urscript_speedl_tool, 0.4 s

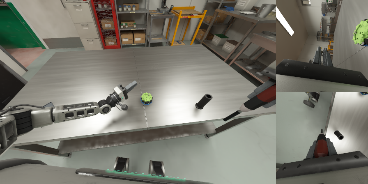R 384 235 167, 0 100 0, -51 0 86, 30. L -19 380 380, 75 -17 64, 3 97 22, 8. Base. Head 5 50. Camera 522, 0 77 64, 100 0 0

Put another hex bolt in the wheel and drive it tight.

speedl(in_tool([0.000, 0.000, 0.000, 0.00, 0.00, 0.00]), a=5) # right
rq_move(209) # right
speedl(in_tool([0.073, 0.047, 0.013, -0.19, -0.28, -1.36]), a=5) # left
rq_move(255) # left
set_base([0.000, 0.000, 0.000])
set_head([0.00, 0.00])
